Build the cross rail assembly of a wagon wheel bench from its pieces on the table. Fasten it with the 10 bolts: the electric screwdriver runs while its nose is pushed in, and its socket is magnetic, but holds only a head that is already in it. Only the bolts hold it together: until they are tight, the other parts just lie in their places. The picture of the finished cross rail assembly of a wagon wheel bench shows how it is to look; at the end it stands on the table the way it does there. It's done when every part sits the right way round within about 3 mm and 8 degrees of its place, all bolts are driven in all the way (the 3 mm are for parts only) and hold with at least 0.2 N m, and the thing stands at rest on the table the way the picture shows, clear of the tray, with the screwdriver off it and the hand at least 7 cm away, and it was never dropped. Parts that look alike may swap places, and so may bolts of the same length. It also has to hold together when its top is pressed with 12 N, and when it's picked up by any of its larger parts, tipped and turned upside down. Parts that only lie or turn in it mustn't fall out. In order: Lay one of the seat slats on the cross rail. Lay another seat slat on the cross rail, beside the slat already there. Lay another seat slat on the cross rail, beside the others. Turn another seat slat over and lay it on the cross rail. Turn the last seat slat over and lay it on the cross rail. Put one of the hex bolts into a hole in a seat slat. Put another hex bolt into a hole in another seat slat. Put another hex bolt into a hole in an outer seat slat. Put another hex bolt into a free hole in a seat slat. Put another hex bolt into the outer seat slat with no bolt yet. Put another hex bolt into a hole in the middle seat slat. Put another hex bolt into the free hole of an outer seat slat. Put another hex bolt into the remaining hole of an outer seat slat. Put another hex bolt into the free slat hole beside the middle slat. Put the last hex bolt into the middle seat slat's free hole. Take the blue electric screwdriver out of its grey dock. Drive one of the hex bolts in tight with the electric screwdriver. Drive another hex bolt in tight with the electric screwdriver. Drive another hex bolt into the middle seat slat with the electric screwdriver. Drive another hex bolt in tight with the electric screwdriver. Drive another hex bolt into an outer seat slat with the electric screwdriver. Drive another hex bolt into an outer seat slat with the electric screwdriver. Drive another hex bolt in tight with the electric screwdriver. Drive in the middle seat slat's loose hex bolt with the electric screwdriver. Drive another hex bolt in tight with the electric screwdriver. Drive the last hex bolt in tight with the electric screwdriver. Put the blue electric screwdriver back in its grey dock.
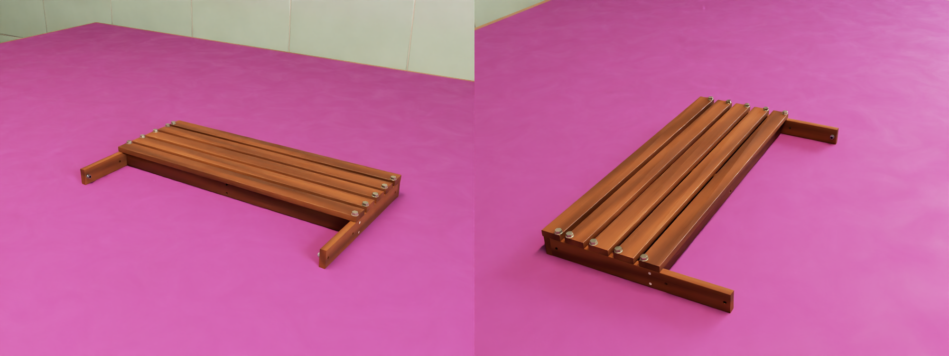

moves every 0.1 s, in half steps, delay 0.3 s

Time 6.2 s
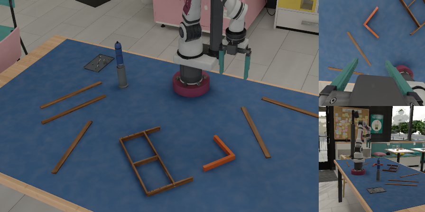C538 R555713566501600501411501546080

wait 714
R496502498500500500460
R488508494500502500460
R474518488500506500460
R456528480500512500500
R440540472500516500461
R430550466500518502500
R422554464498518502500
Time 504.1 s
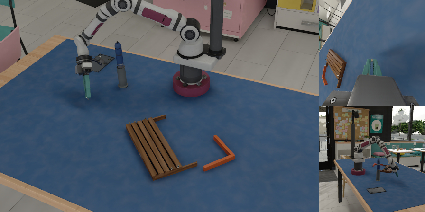C538 R410768612512573432441560554006

R590498438496440536500
R596496444494440534500
R600496448494440534500
R598496450494442532500
R596498452494442530500
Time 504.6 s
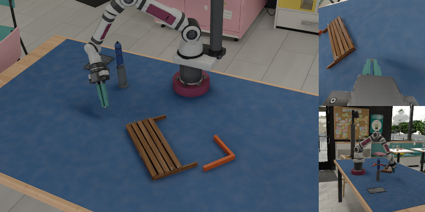C538 R436767594522577440405530504006

R596498456494444528500
R586502464494452524500
R566510474496462518500
R542516484498474510500
R520516492498488504500
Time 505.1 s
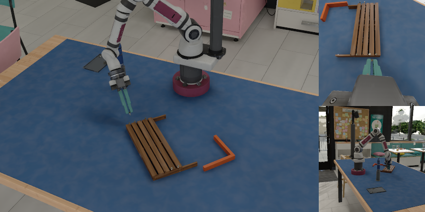C538 R458767584527581448408505461006

R508512498498496502500
hold
R500502500
hold
hold
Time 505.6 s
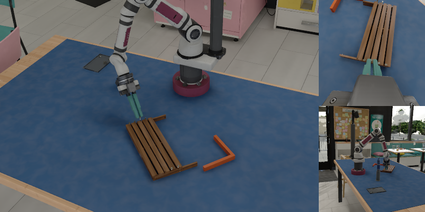C538 R464771582529581450414500450006

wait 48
R502502500
R502506502
R500508502500500502500
R500510500
R500510500
R498510500
R498508500
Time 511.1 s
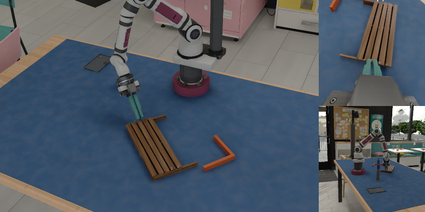C538 R464772582528582450413499450006

hold
hold
R500500500
hold
hold
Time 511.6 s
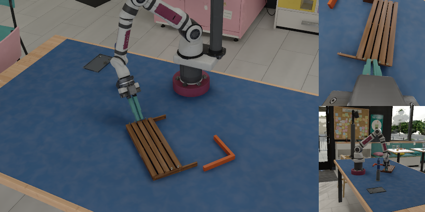C538 R464774582528582450413499450006

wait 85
R500500500500500500515
R500500500500500500506
hold
hold
R500494500
R500484500
R498476502
R492472506
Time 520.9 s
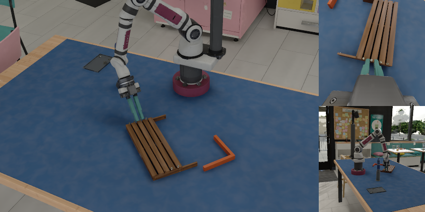C538 R464774582528582450413499450012

R480476518
R464486532
R450498548
R436504564
R430504576
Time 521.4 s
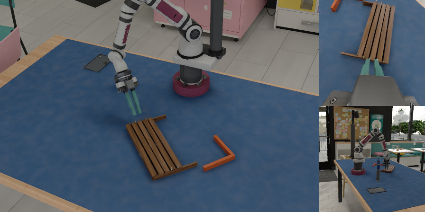C538 R460768586528582450413499450012

R430506580
R434506582502500500504
R436506586
R438506588
R440504592
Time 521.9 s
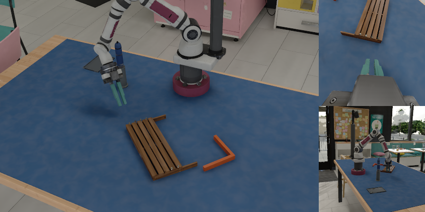C538 R442768605529581449413499450016

R444504594508504504500
R446506598518512506500
R448508600524518510500
R450508602528520510500
R454506604530520510500
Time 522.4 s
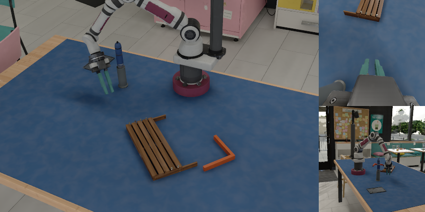C538 R425769632524585454411501455016

R458506604530520510500
R462508606528520510500
R465508608528520510500
R469506610528520510500
R471504610528520510500
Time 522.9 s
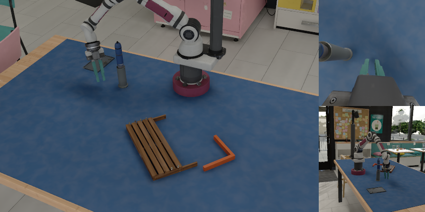C538 R415771657511595471404502471016

R475504610528520510500
R481506612528520510500
R485506616528518510500
R489504614528518510500
R493502612528518510500
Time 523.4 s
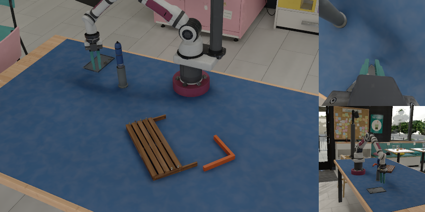C538 R407773689498600495400498490016

R496502608528518510500
R500506598524516508500
R502512576520514508500
R502516552514510506500
R500518526508504502500
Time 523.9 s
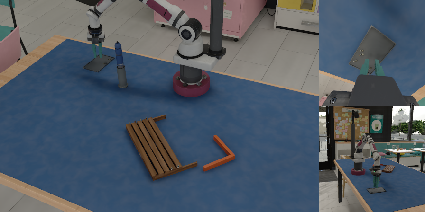C538 R406774717492598517401491505016

R498514510
R498508502
hold
hold
hold
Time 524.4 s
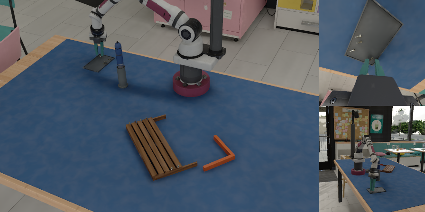C538 R406777722491597522401489507016

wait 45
R500502500
R500506500
R500510502
R500512502
R500510500500498500497
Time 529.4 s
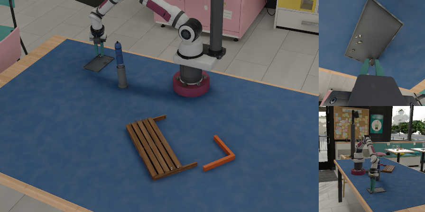C538 R406778722491597522401489507016

hold
hold
R500502500500500502497
hold
R498502500500500500497
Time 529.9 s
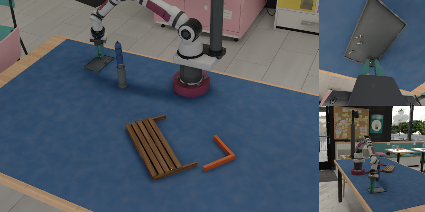C538 R406779722491597522401489506013

hold
R502500500
hold
hold
hold
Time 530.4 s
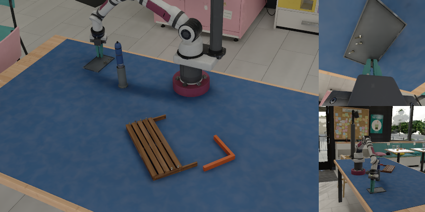C538 R406779722490597522401489506006

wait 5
R500500500500500500510
hold
hold
hold
R500502500500500500497
hold
hold
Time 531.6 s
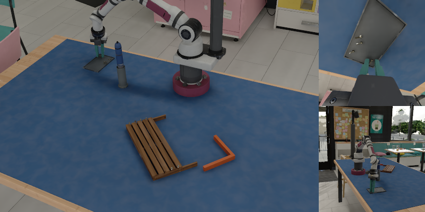C538 R406779722490597522401489506016

R498500500500500500497
hold
R500502500500500500497
hold
R500500500
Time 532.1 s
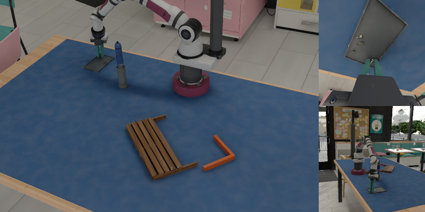C538 R406779722491597522401489506010

hold
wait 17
R500490500
R500478498
R498472492500504500500
R496474482500508500500
